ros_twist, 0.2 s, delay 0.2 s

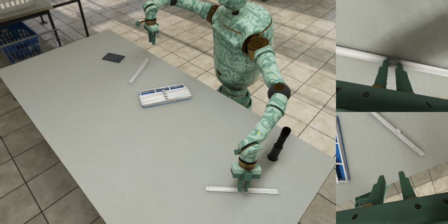R 540 -250 226, 0 0 -100, 22 -98 0, 30. L 442 764 21, 13 32 -94, -93 37 0, 17. Base. Camera 899 1129 965, -23 -68 -70, -95 33 -1

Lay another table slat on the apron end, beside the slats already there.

right_twist: {linear: {x: 0.000, y: 0.000, z: 0.000}, angular: {x: 0.00, y: 0.00, z: 0.00}}
right_gripper: {position: 0.030}
left_twist: {linear: {x: -0.001, y: -0.012, z: 0.089}, angular: {x: 0.00, y: 0.00, z: 0.00}}
left_gripper: {position: 0.000}
cmd_vel: {linear: {x: 0.000, y: 0.000}, angular: {z: 0.00}}
